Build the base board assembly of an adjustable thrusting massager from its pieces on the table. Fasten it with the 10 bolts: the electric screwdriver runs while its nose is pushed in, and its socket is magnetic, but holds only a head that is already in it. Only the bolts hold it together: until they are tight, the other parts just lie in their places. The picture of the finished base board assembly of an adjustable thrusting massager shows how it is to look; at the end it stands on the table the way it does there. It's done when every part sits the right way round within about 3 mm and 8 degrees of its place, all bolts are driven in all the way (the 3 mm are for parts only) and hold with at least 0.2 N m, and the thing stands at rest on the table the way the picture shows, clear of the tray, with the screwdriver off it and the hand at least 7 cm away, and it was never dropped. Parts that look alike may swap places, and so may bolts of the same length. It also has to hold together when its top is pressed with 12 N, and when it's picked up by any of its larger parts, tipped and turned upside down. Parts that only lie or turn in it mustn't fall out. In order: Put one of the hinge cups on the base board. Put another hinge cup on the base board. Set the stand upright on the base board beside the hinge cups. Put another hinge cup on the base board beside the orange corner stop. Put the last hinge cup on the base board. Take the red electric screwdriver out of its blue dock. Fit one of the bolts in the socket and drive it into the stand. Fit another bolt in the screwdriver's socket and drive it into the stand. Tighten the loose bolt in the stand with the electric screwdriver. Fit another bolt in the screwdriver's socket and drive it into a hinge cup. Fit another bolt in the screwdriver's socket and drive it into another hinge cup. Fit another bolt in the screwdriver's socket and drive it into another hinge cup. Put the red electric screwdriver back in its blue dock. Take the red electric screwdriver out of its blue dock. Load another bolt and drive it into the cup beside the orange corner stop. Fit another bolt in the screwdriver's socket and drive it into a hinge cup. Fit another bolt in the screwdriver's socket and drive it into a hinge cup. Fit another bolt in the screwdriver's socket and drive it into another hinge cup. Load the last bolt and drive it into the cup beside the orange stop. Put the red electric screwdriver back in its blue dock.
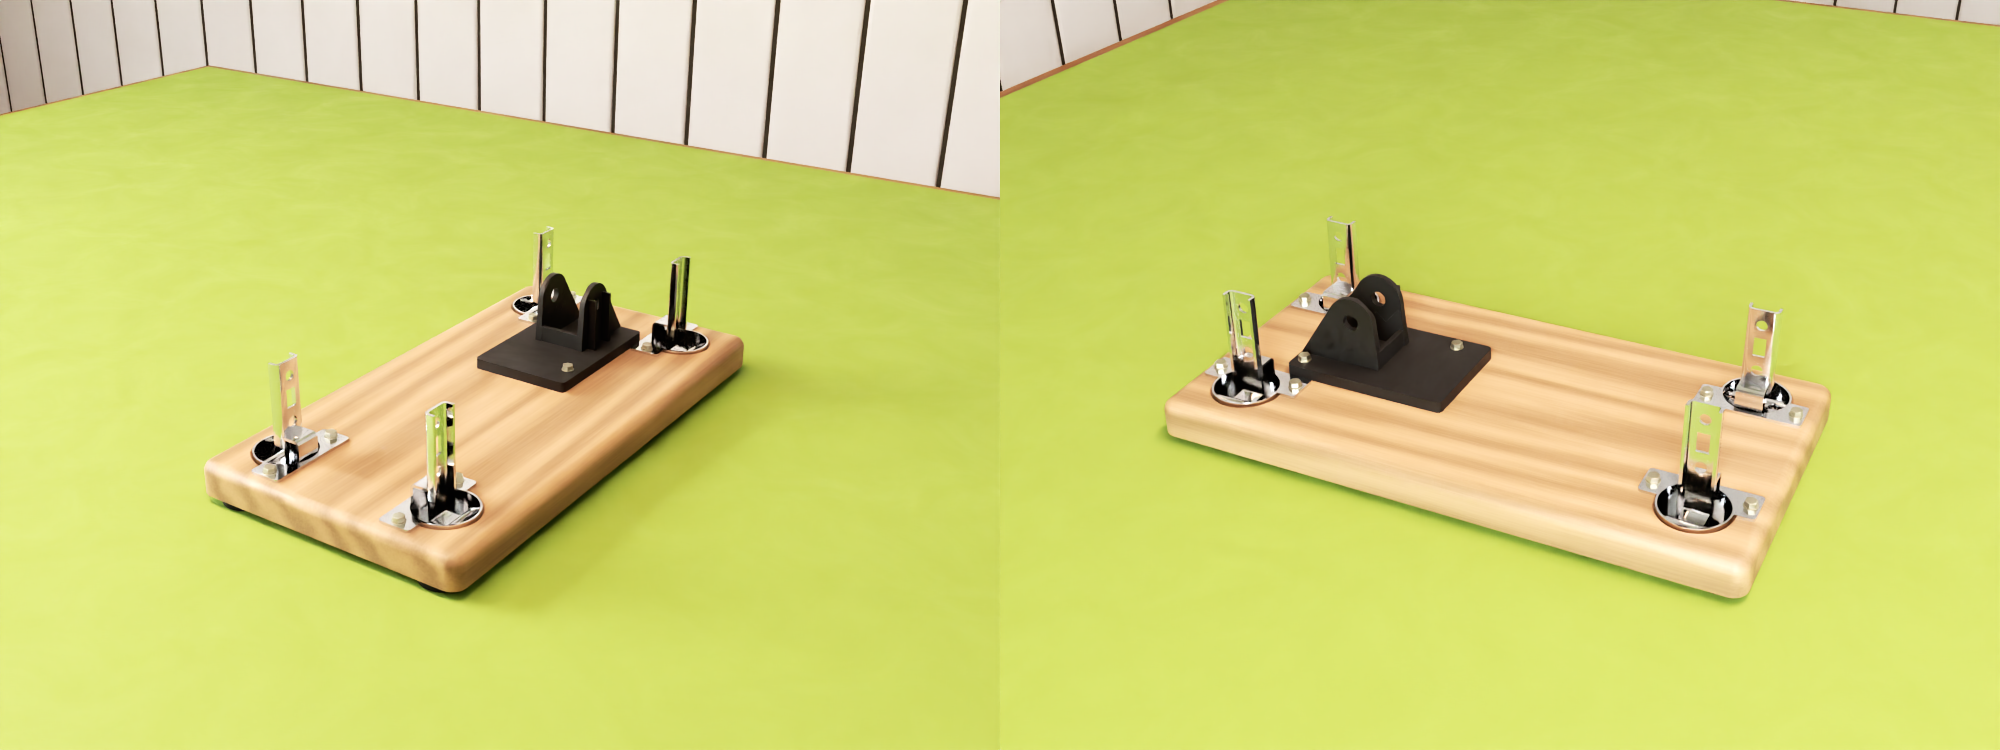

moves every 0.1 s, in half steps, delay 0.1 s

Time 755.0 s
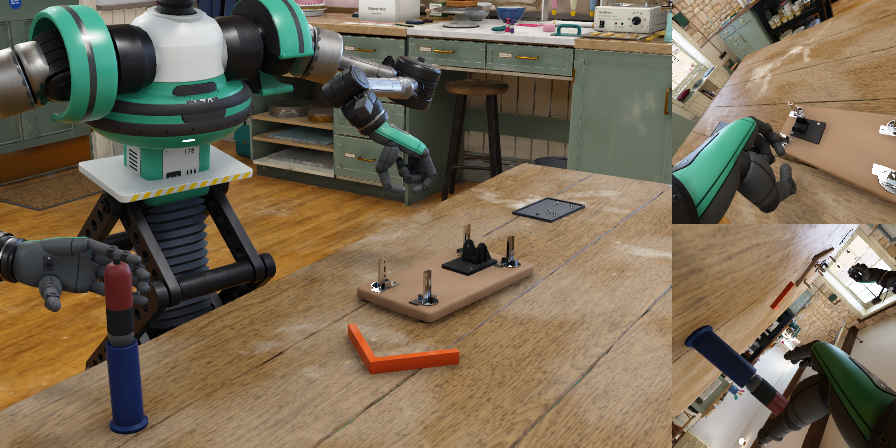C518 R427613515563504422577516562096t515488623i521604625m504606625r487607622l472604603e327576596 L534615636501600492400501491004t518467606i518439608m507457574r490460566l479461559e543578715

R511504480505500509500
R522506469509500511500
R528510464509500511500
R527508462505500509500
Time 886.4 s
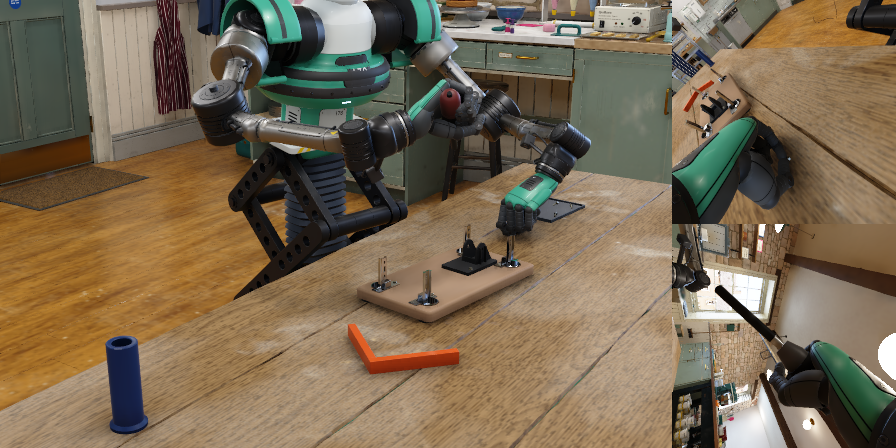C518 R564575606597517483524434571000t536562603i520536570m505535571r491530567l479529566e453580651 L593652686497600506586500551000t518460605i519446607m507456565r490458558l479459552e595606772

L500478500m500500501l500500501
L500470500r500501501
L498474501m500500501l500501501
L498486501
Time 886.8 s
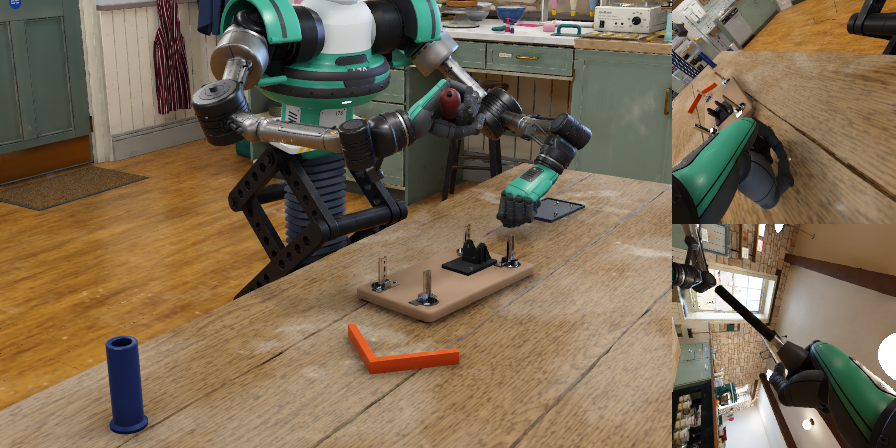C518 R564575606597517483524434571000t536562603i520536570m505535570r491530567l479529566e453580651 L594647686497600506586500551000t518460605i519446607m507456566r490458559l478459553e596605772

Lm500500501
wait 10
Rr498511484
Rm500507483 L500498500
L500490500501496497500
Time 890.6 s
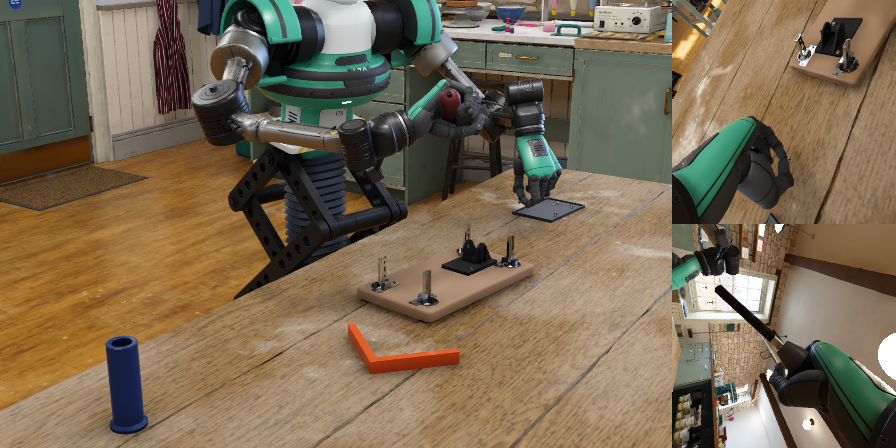C518 R564575606597517483524434571000t535562603i520536570m506535571r491530567l479529566e453580652 L596634685489596524464473589000t518460605i519446607m507456567r490459559l478460554e595607775

L503490505487466501500
L503490505484466500500
Ri501509488 L502490503484468500500
R511502512 L502490503481468504500
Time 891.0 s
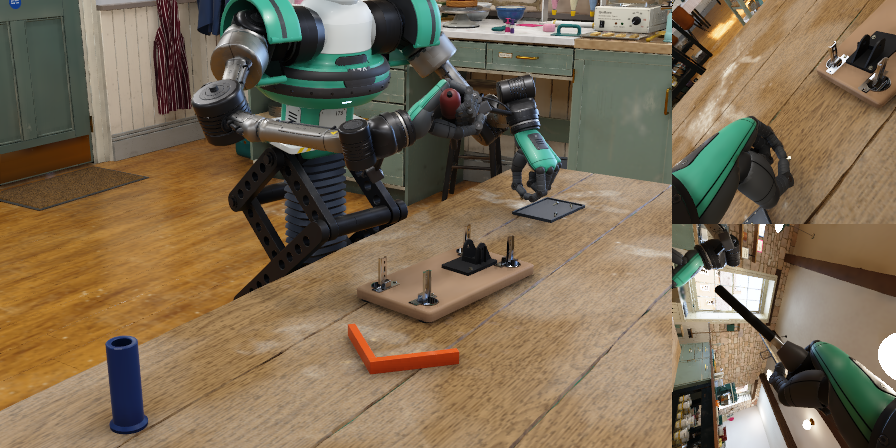C518 R565575606597517483524434571000t535562603i520536570m506535571r491530567l479529566e453580652 L597632685484598510443483580000t518460605i519446607m507456567r490459559l478460554e593610779

R526506526497500499500m499506483r499510483 L502490503480470505500
R542512541496500498500 L503490505478472506500
R551514549496500498500 L504490507475472505500
R557516553496500498500 L503492505473474506500
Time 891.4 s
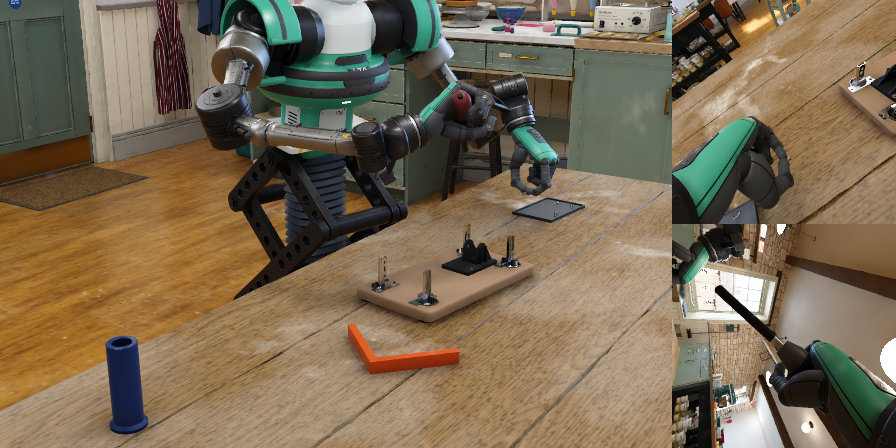C518 R571577612597515483523435572000t535562603i520536570m505535571r491530567l479529566e454582652 L597629685481598490427492568000t518460605i519446607m507456567r490459559l478460554e589614784

R557516553495500498500 L500492504473476506500
R556516551495500498500 L502492503472478507500
R555516552496500498500 L502494503470480508500e474514540
R555514552496500498500 L503496505470480508500
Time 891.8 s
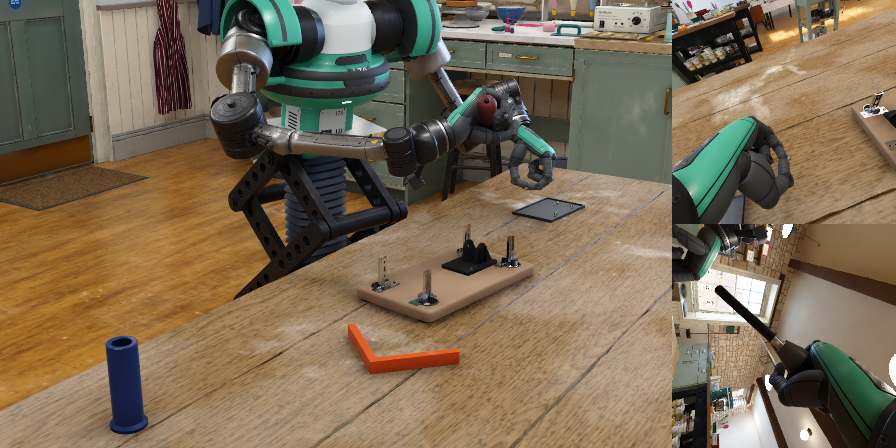C518 R583581623598512482521437575000t535562603i520536570m505535570r491530567l479529566e460586654 L598628685479592467416501555000t518460605i519446607m507456567r490459559l478460554e584618792

R552514551496500498500 L501496506470480508500
R551514549496500498500 L500496504470480508500
R553516548496500498500m500506483 L500496504470480508500
R550518548496500498500 L500494504467480507500
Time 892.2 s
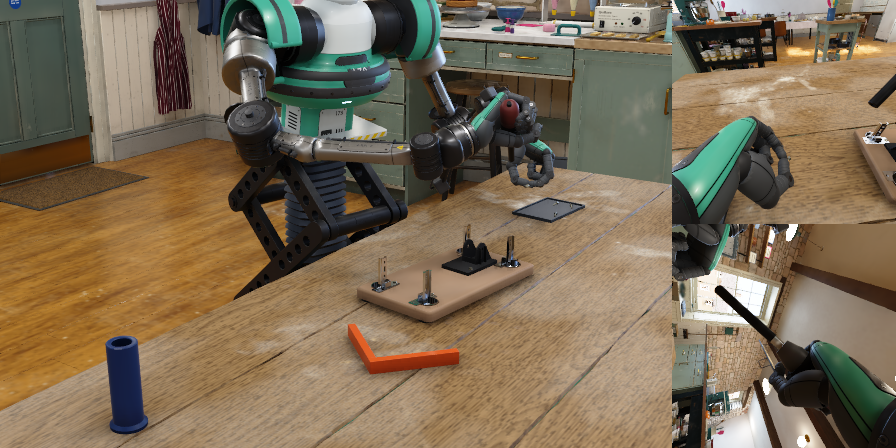C518 R595584633598509482519438576000t535562603i520536570m505535570r491530567l479529566e467591656 L598626685481581445409506541000t518460605i519447607m507456567r490459559l478460554e577621800

R544522549497500499500 L500496504467480507500
R531524547r498510484 L500494504470480508500
R520528544498500501500 L498492501472480507500
R512528537 L496486489478486506500
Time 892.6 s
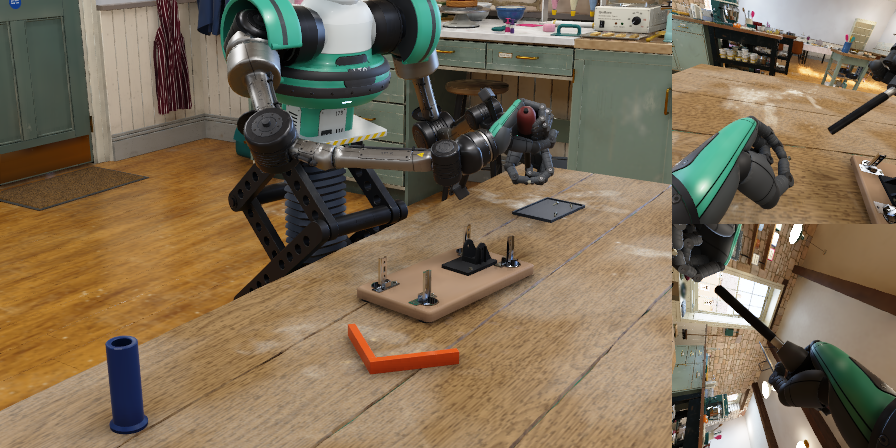C518 R603590643598507482519440577000t535562603i520536570m505535570r491530567l479529566e474595660 L599625685486566426404508526000t518460605i519447607m507456567r490459559l478460554e565624806

R507524533 L492480477488492502500
R504516519 L493484479
R500506509 L497492490
hold
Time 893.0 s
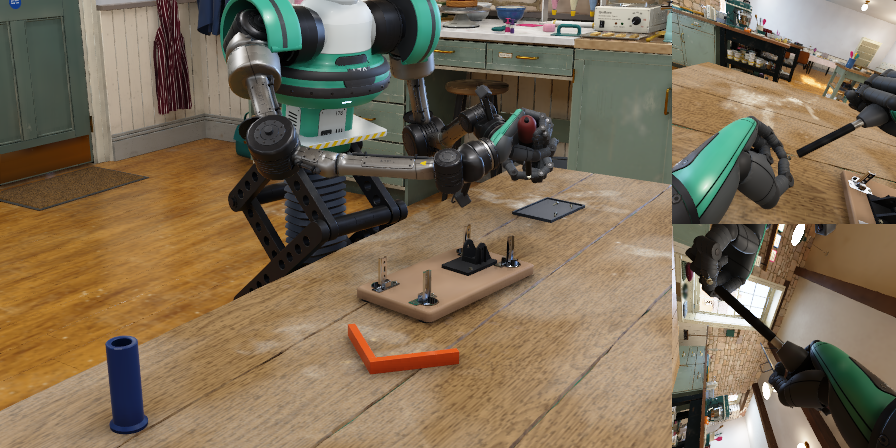C518 R605594648598507481519440578000t535562603i520536570m505535570r491530567l479529566e475598663 L598621681489559420402509520000t518460605i519447607m507456567r490459559l478460554e559626802

hold
hold
L500498500
Rm501507483
hold
hold
hold
hold
Rr499511484
Rm500506483
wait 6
R500498500500498500500 L498498501501500502500e508498502
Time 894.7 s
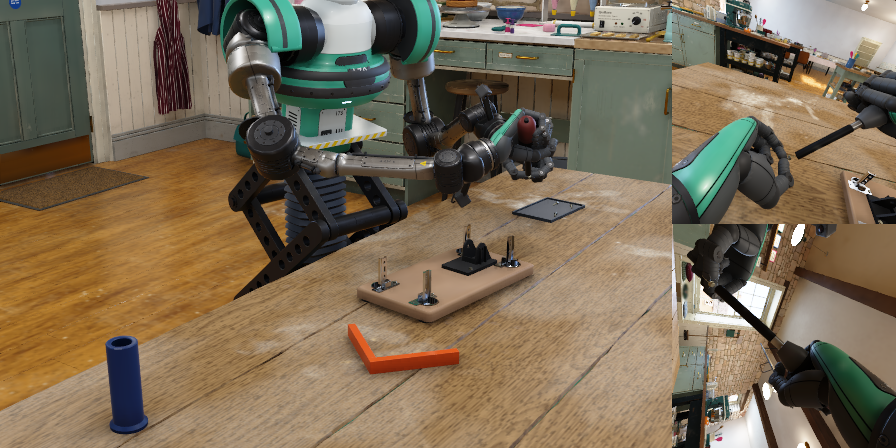C518 R605594649598507482519440578000t535562603i520536570m506535570r491530567l479529566e474599663 L598621681489559420402509520000t518460605i519447607m507456567r490459559l478460554e559627802

R501496502500494496500m499507483 L501498502501504506500
R500492504497492490500 L503498501501510511500
R501492506497488486500 L503500501504514516500
R502492508496484484500 L503498501505516518500
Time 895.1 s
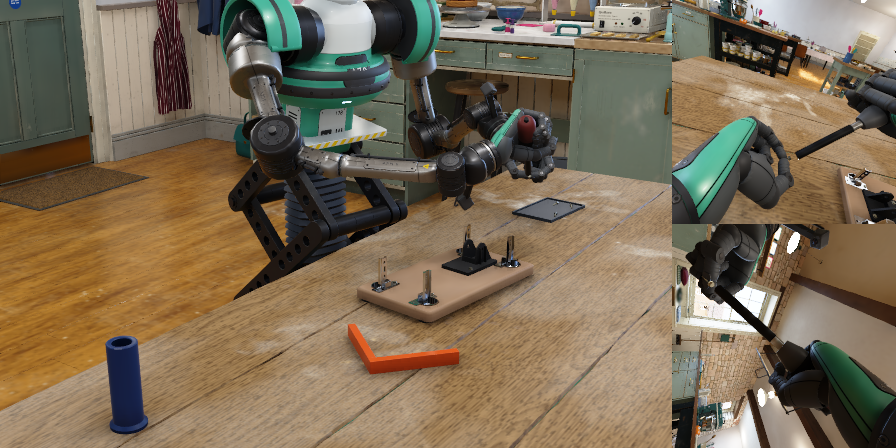C518 R605593649599501486512440579000t535562603i520536570m505535570r491530567l479529566e476599663 L598621681482559422403503525000t518460605i519447607m507456567r490459559l478460554e562626802

R504492507496486484500 L501498502504514516500
R504492502496490489500 L501498502501510511500
L500498500501506506500
Rm500506483 L498498501501502502500
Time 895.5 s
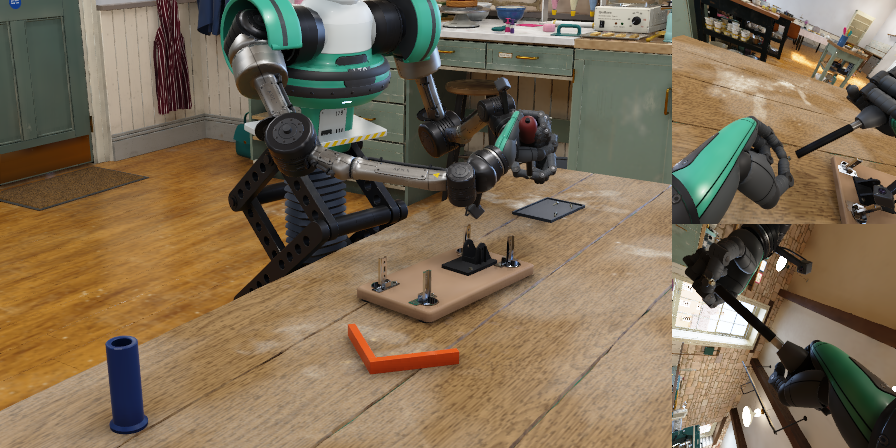C518 R606592650599490495498442582000t535562603i520536570m505535570r491530567l479529566e483598665 L598621681469559425406493533000t518460605i519447607m507456567r490459559l478460554e569624803

R499500503501500502500 L498500501
hold
Rl499510478
R500498500
hold
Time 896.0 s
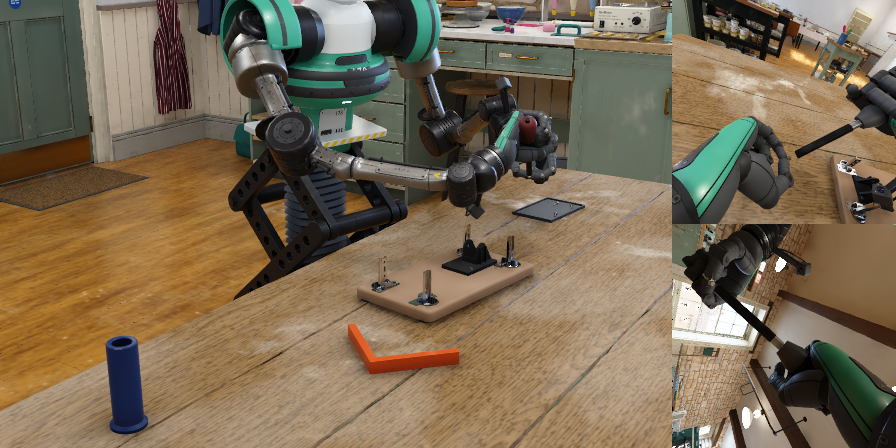C518 R606592651599491495498442581000t535562603i520536570m505535570r491530567l478529566e484598665 L598621681469559426406492533000t518460605i519447607m507456567r490459559l478460554e570623803

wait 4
Rm501507483
hold
hold
hold
Ri502509488
hold
R500498500502502503500r498511484l500510478 L500498500499498498500
R499502498502506508500i501509488m500506484 L498498501498494492500
R497504495503512514500 L497498502497488486500
R496504493506518522500 L498498501495482480500
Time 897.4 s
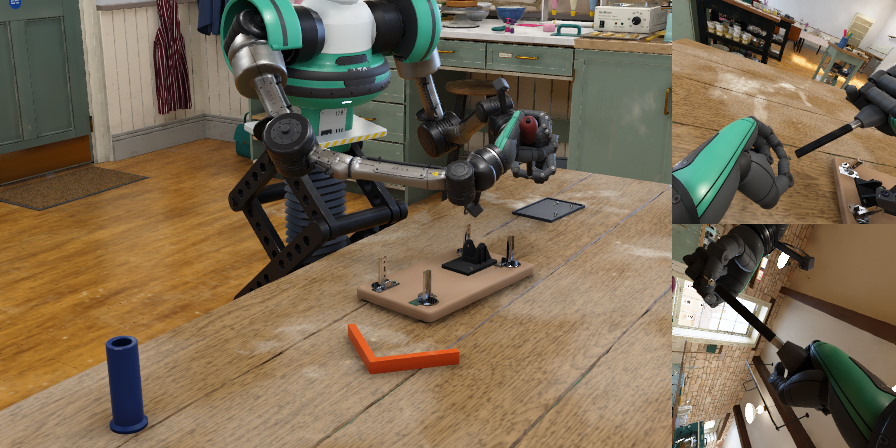C518 R606593650600494492503441581000t536562603i520536570m506535570r491530567l479529566e482598665 L598621681473560424405496530000t518460605i519447607m507456567r490459559l478460554e568624803

R496504493506518522500 L498498501494480478500
R495504496505514518500 L497498502495484482500
R498502497502510512500 L498500501498490488500
Rm499507483
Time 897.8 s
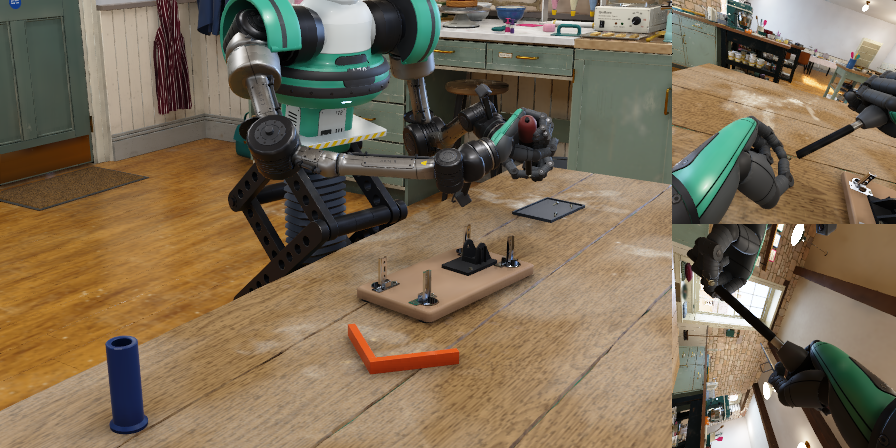C518 R605594648598508481520440577000t536562603i520536570m506535570r491530567l479529566e475598663 L598621682491559420402510519000t518460605i519447607m507456567r490459559l478460554e559626802

L500502500
hold
R498498501
hold
Ri500509488
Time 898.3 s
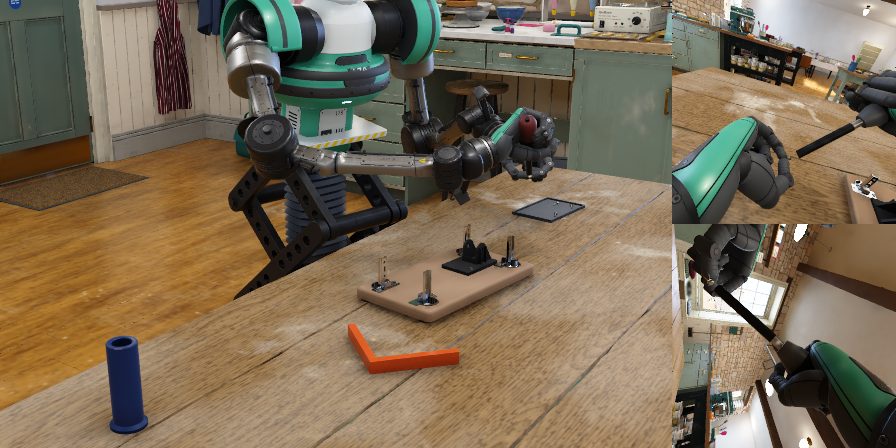C518 R605595648597509480522440577000t536562603i520536570m505535570r491530567l479529566e474598662 L598621681492559420402512518000t518460605i519447607m507456567r490459559l478460554e558627802

Rl499510478
Rm500506483
Ri501509488
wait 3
Rm501506483l500511480
hold
Rr499510484
hold
hold
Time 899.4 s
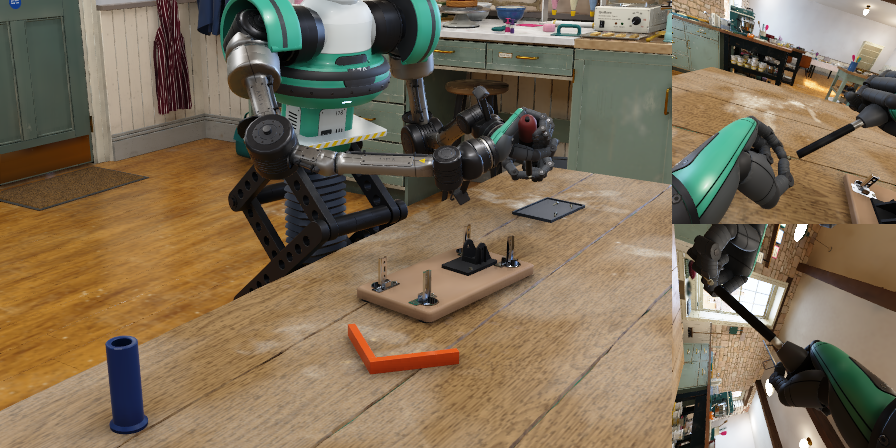C518 R605595648597509480522440577000t535563603i520536570m506535571r491530567l479528565e474598662 L598621681492559420402511518000t518460605i519447607m507456567r490459559l478460554e558627802

hold
R500498500501500502500
hold
Rl499511481
Ri502508487
hold
R499498503501496497500m500506483 L500500500500502504500
R500496504498492492500 L500500500500508509500
R502494508497488486500 L500500500502514515500
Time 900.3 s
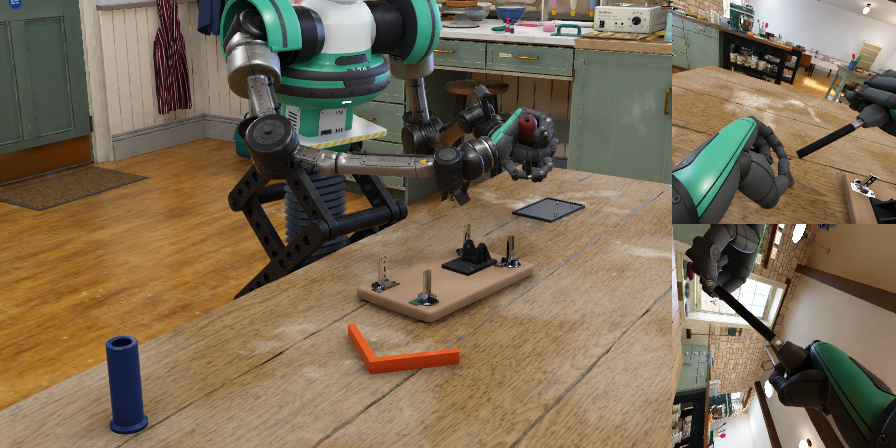C518 R605594648598508481519440577000t536563603i520536570m506535571r491530567l479528566e474598663 L598621681490559420402509519000t518460605i519447607m507456567r490459559l478460554e558627802

R503490510495484482500 L501498502504516519500
R504490507495484482500i501508487 L504496502504516519500
R503490505497488486500 L501498502503512514500
R503494505499492494500 L500498500502508508500
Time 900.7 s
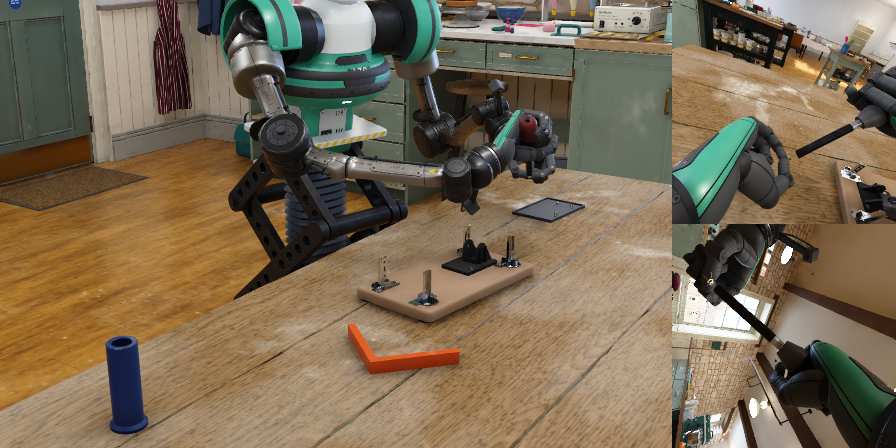C518 R606592650600495492503441581000t536563603i520536570m505535571r491530567l479528565e480598664 L598621682474559423405497530000t518460605i519447607m507456567r490459559l478460554e566625803

R500496504499496498500
Rl499511482
hold
hold
hold
Rl500511482
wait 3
Ri500508487
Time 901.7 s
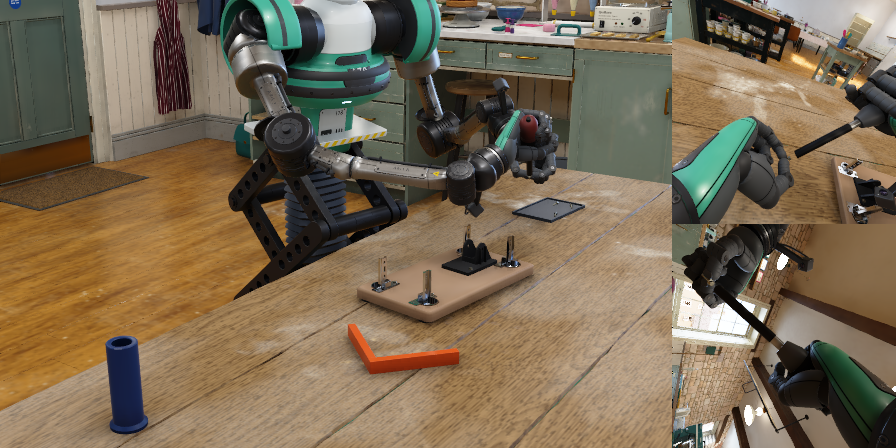C518 R606592651600492494500442581000t535563603i519536570m505535571r491530567l479528566e483598665 L598621682471559424405494532000t518460605i519447607m507456567r490459559l478460554e568624803

hold
hold
Ri501508487l499511482
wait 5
L498498501500496500500t500498499i500502499
Rr499510483 L498498501500488500500m500500499r500499499
L497498502497480499500l500499499
L496498500496470498500t500497499m500500499e446516482
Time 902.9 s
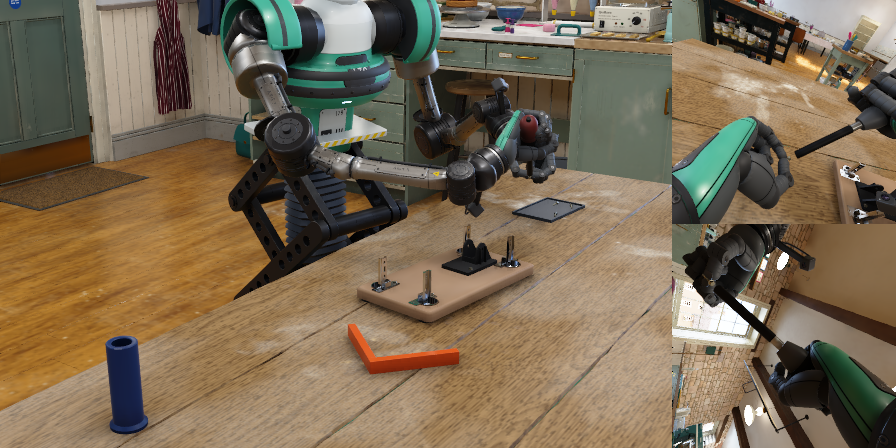C518 R606592651600492494500442581000t535563603i520536570m505535571r491530567l479528566e483598665 L598621682475559423404494526000t518460605i519447607m507456566r490458559l478460554e566625802

L495498498498464497500m500500499r500500499e448514477
L495498498498462497500l501500499e465510479
L495498498495462496500i501503499e482506480
L496500498495464496500e490504478
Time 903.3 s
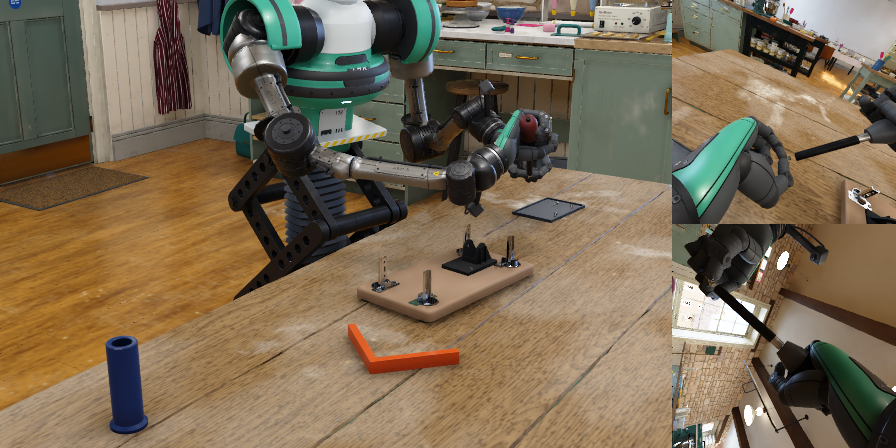C518 R606592651600492494500442581000t535563603i520536570m505535571r491530567l479528566e483598665 L598621681497557418400497501000t518459606i519447607m507456565r490458558l478459552e557627798

R500498500 L496498498496470498500e496502477
L495494496499480498500e503500480
Ri501508486 L497494495499490498500e510498485
Rl499511483 L500496496500496500500e517498493
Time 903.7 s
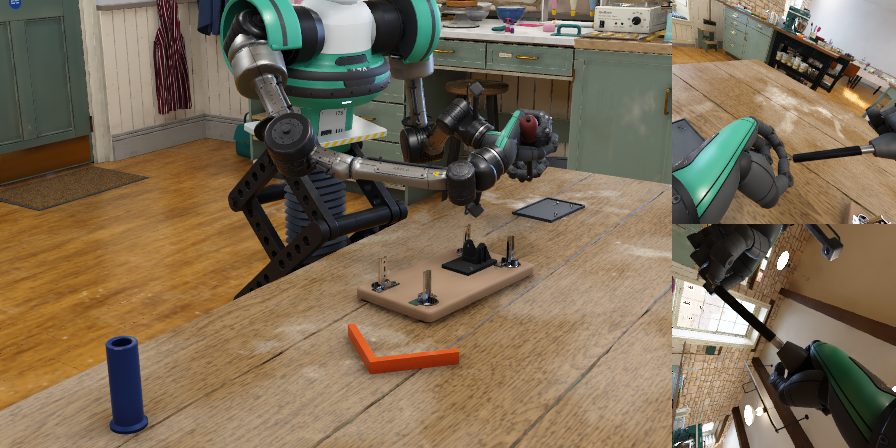C518 R606592651600492494500442581000t535563603i520536570m505535571r491530567l479528566e483598665 L597620680514555418402499483000t518459606i520447607m507456565r490458558l479459552e556628794

L498496497
L499496498
L499496498501504497500
L499496498501510490500t501497498i500503498
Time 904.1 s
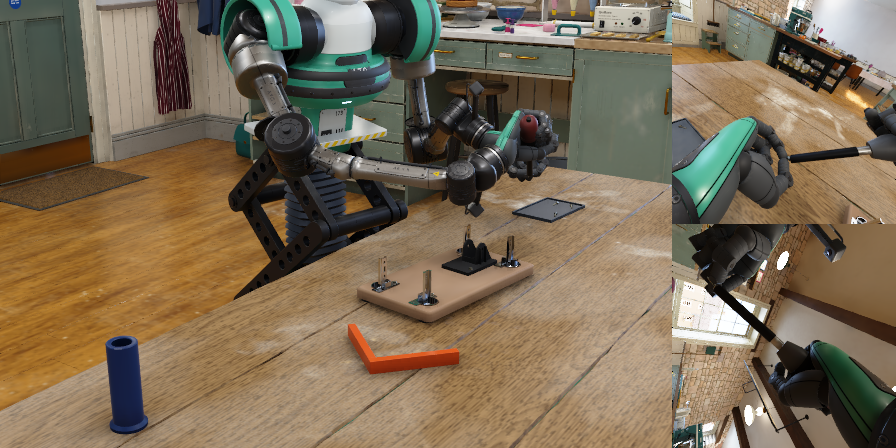C518 R606592651600492494500442581000t535563603i520536570m505535571r491530567l479529566e483598665 L597619680514555418402499482000t517459606i520447607m507456565r490458558l479459552e558628793

L499498498503516485500e530492524
Rl499510482 L500498500502520483500
L501498502502516478500
L501500502502508471500
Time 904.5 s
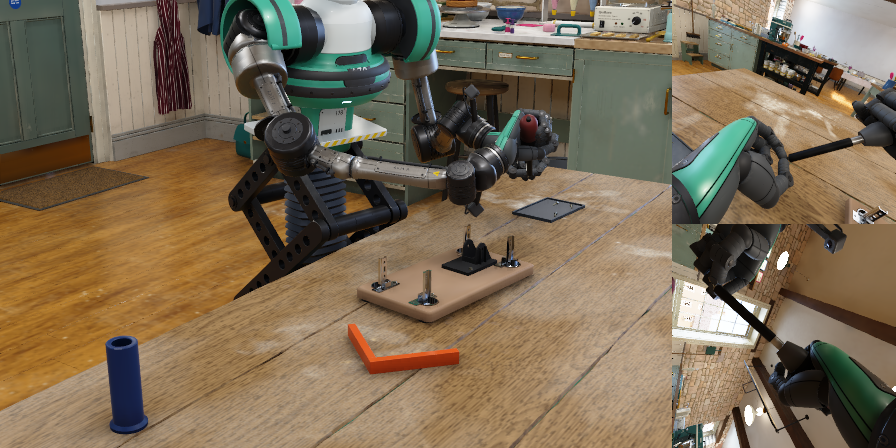C518 R606592651600492494500442581000t535563603i520536570m505535571r491530567l479529566e483598665 L597619679511555417401510493000t518459606i519447607m507456565r490458558l479459552e563626797

L498500501501498465500
L498500501497492463500
L500500500499496473500
Ri502508487 L502498499502510499500
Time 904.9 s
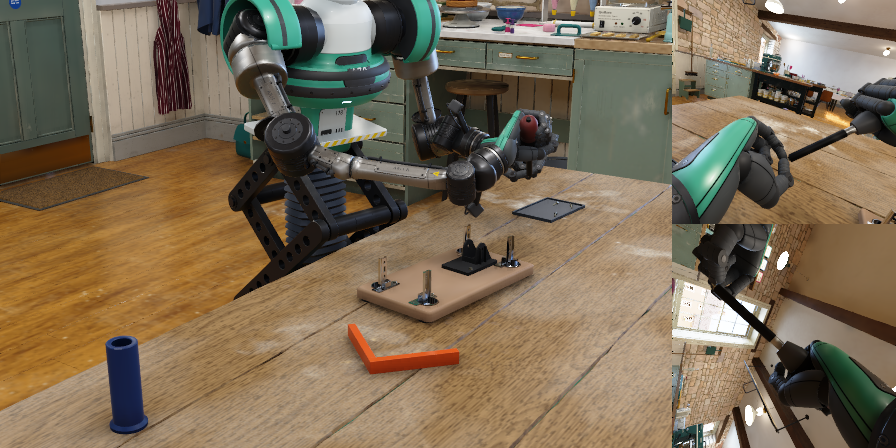C518 R606592651600493494500442581000t535563603i520536570m505535571r491530567l479529566e483598665 L598619680525551417406534492000t518459606i519447607m507456565r490458558l479459552e563626800

L504498500505522518500e539488517
L503496501508526526500
L503496501507524528500
L502496499507524528500
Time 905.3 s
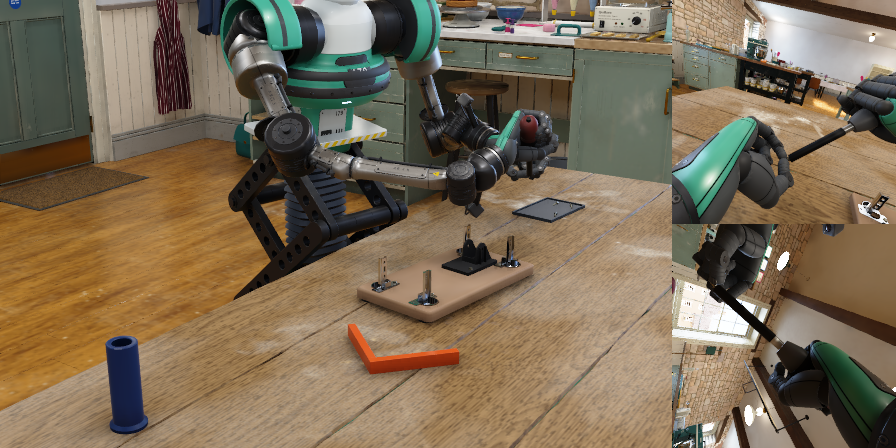C518 R606592651600492494500442581000t536563603i520536570m505535571r491530567l479529566e483598665 L598619680507556417403522507000t518459606i519447607m507456565r490458558l479459552e569624803

L502496499508524526500
L502496499507522524500
Ri501508486
L500498500500496496500
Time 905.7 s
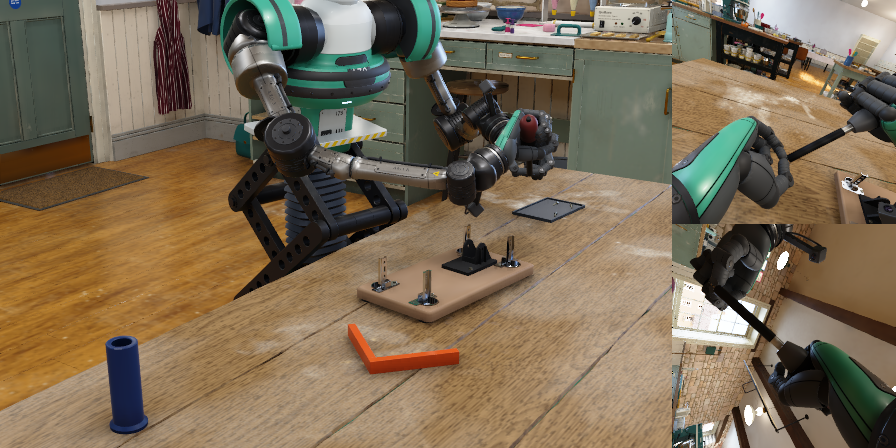C518 R606592651600492494500441581000t536563603i520536570m505535571r491530567l479529566e483598665 L597619679484559421403504523000t518460606i519447607m507456565r490458558l479459552e578619804

L498498501495484482500e471514493
L496498500493480476500
L495500498493478476500
L496500498493480476500
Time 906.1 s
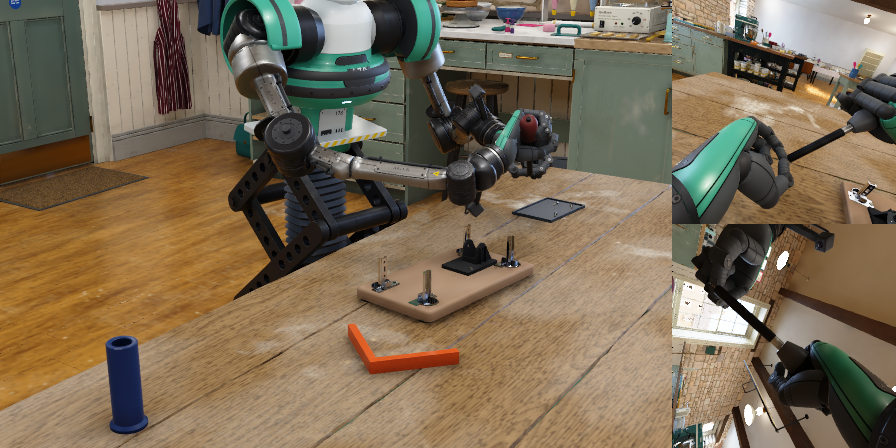C518 R606592651600492494500441581000t536563603i520536570m505535571r491530567l479529566e483598665 L598619679499557418402517512000t518460606i519447607m507456565r490458558l479459552e574621804

Rl500510481 L497498499495484482500
L497498499497492490500
hold
hold
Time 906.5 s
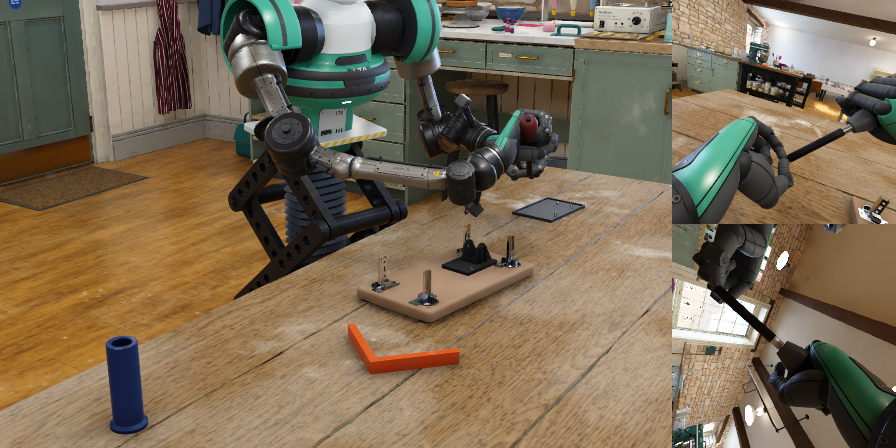C518 R606592651600493495500441581000t536563603i520536570m505535571r491530567l479528566e483598665 L598619679513554417404527503000t518460606i519447607m507456565r490458558l479459552e567624802

hold
Ri501508487
Lt501497499i500502499
Lt501498499i500501499m500500501r500500501l500500501
L499500503m499500502
L500502504t501499500i500501500m499500503r500500502l500501502
L502506508r500501502l501501502
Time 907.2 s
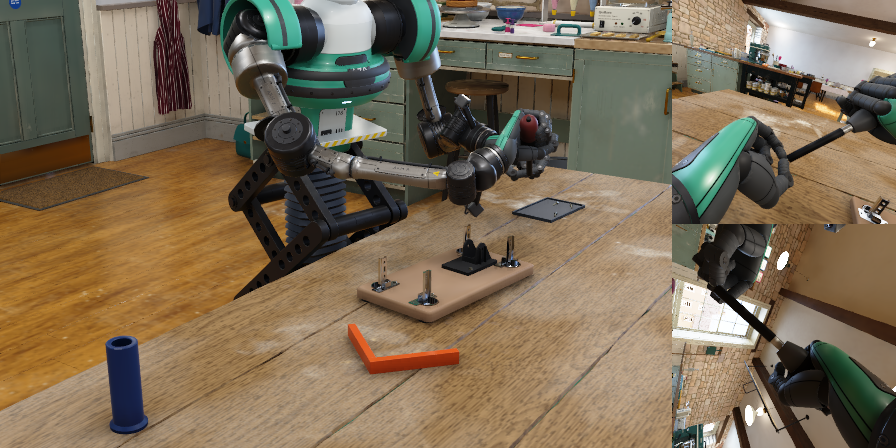C518 R606592651600493495500442581000t536563603i520536570m505535571r491530567l479528566e483598665 L598619679513554417404527503000t518460606i519447607m507456566r490458559l478459553e567624802

L501506511i500501500m500500502r500501502l501501502
L502508512m500500502r500501502
Ri500508486l499511482 L502510512m500500502l500500501
L500508509r500500501l500500501
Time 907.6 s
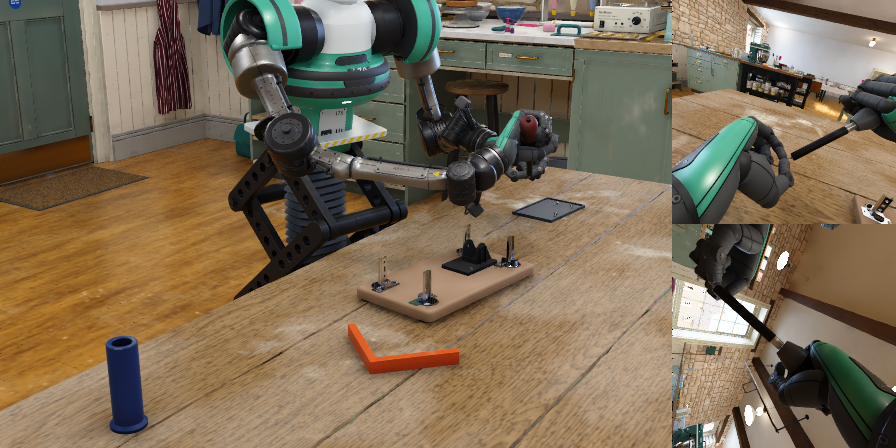C518 R606592651600492494500442581000t536563603i520536570m505535571r491530567l479528566e483598665 L598620681513554417404527503000t518460606i519447608m506456568r490459561l479460555e567624804

L500504504t499500500m500500501r500500501l500500501
Rm501506482 Lm500500501
L498498501m500500501l500500501
hold
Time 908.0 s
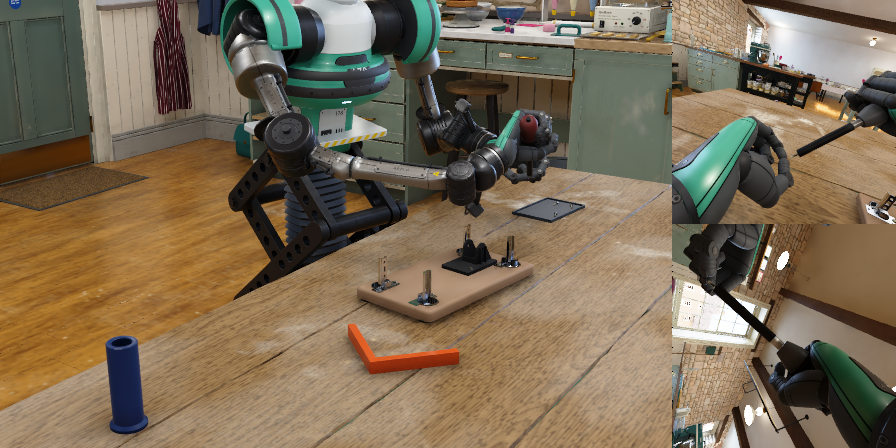C518 R606592651600492494500442581000t535563603i519536570m506535571r491530567l479529566e483598665 L598622682513554417404527503000t518459606i519447608m506457570r490459562l479460556e567624806

Ri501508486 Lm500500501
hold
Rm500507483
hold
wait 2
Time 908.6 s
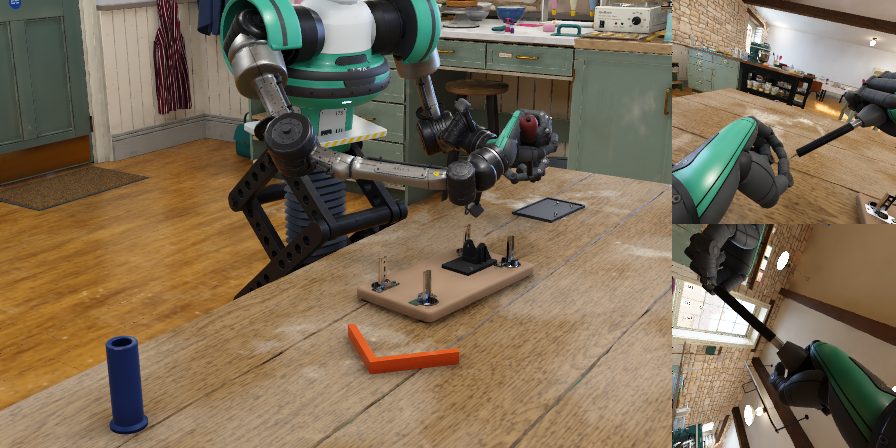C518 R606592651600492494500442581000t535563603i519536570m506535570r491530567l479528566e483598665 L598621682513554417404527503000t518459606i519447608m506457571r490459563l479460557e567624806

hold
Rm500507484
Ri502508486
L500500500
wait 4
Lr500500501
Rm499507484
hold
Ri501508486
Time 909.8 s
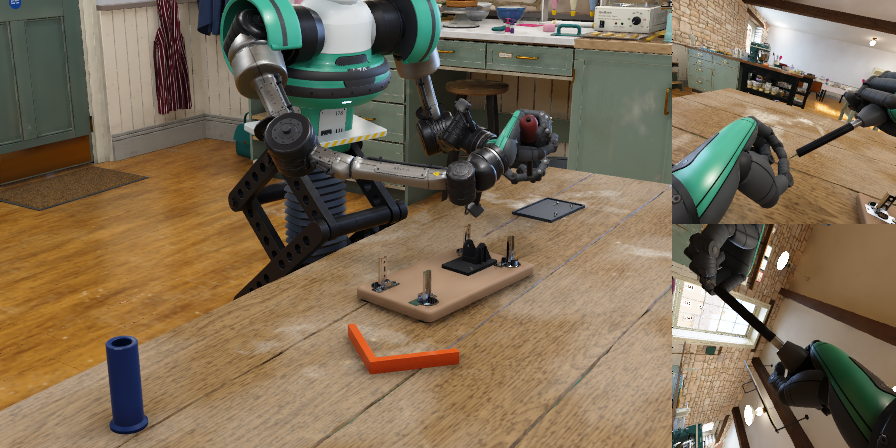C518 R606592651600492494500442581000t535563603i520536570m505535570r491530567l479528565e483598665 L598622682513554417404527503000t518459606i519447608m506457571r490459563l479460557e567624806

Rm500507485
hold
hold
hold
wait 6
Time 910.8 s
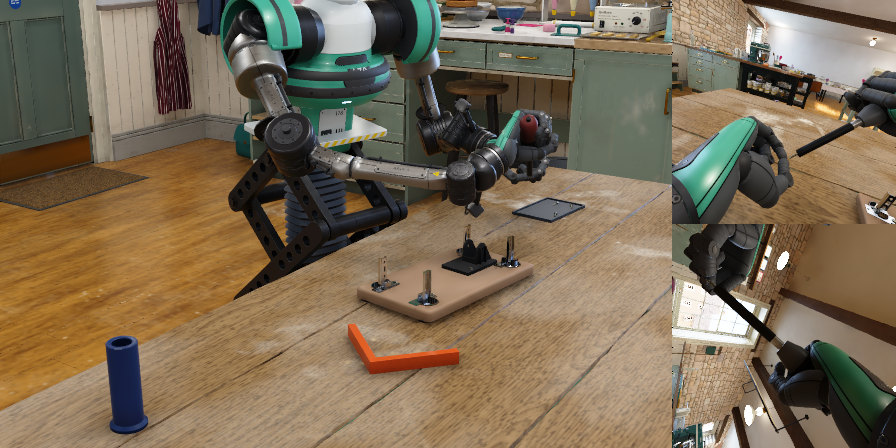C518 R606592651600492494500442581000t535563603i520536570m505535570r491530567l479528565e483598665 L598622682513554417404527503000t518459606i519447608m506457571r490459563l479460557e567624806

hold
Rl500511483
hold
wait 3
Rl499510483
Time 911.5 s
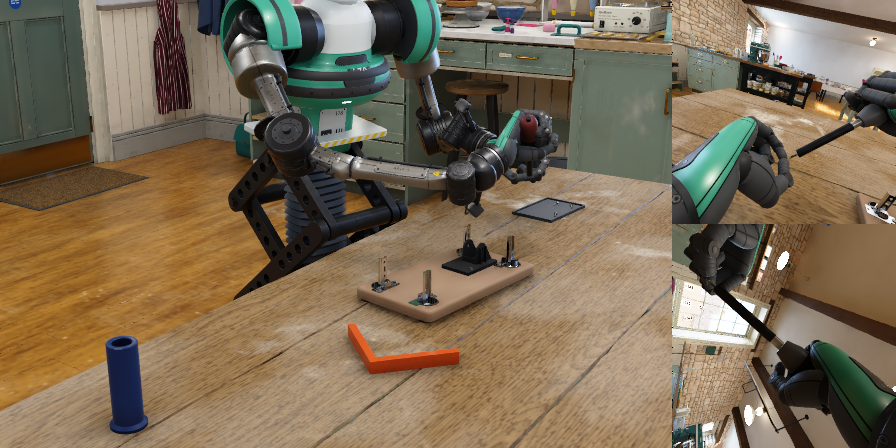C518 R606592651600492494500442581000t535563603i520536570m505535570r491530567l479529566e483598665 L598622682513554417404527503000t518459606i519447608m506457571r490459563l479460557e567624806

hold
R499496498m500507486 L501498502502502499500t500497499i500503499
R494484485 L503498505508504498500t501491495i502509495m500500499r500500499l500500499
R489474472499502503500r499510482 L508498509514510497500t502484490i503515490m500500498r500500497l500500498
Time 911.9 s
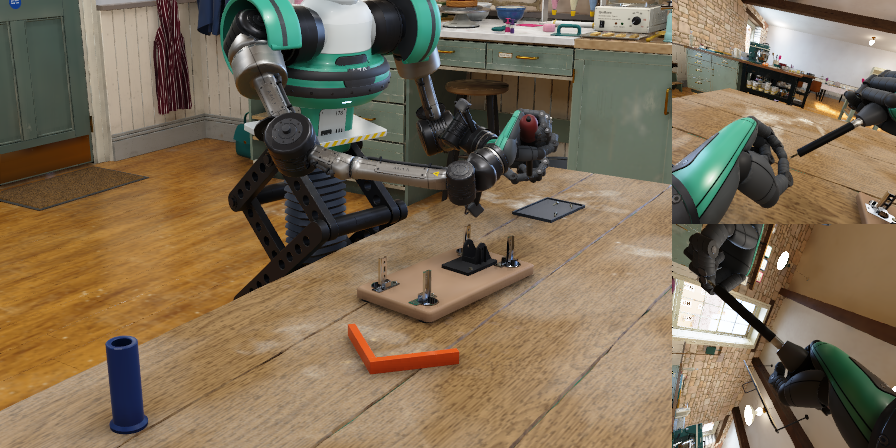C518 R606592650600492494500442581000t535563603i520536570m505535570r491530567l479529566e483598665 L598622682512555417404528504000t518458606i519448607m506457571r490459563l479460557e567624806

R483472470493510508500 L511498515521514493500t503480486i504518487m500500497l501499498
R480476477488518511500 L513498518527518491500m500500497r500500497l501499498
R473484485484522516500 L514498520530520492500t504480485i504518486m500500497r500500497l500499498
R470490492482524517500 L516500521532520491500t504479485m500500497l500500498
